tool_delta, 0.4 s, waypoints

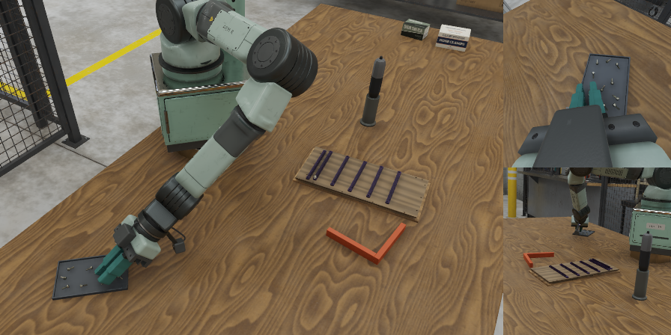R -290 778 581, -68 61 -41, -51 0 86, 12. Camera 809, 1 65 76, 100 -1 0

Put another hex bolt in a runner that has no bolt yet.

R492500506501503500500
